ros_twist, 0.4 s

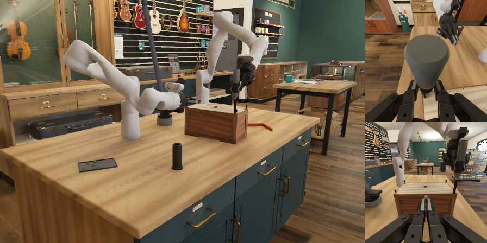R 416 -255 239, -9 99 -11, 100 9 0, 3. L 536 -51 289, 0 -77 -64, -100 0 0, 30. Camera 1226 -1304 464, -62 75 -24, 77 64 1

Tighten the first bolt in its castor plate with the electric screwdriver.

right_twist: {linear: {x: 0.000, y: 0.000, z: 0.000}, angular: {x: 0.00, y: 0.00, z: 0.00}}
right_gripper: {position: 0.003}
left_twist: {linear: {x: 0.000, y: 0.000, z: 0.000}, angular: {x: 0.00, y: 0.00, z: 0.00}}
left_gripper: {position: 0.000}
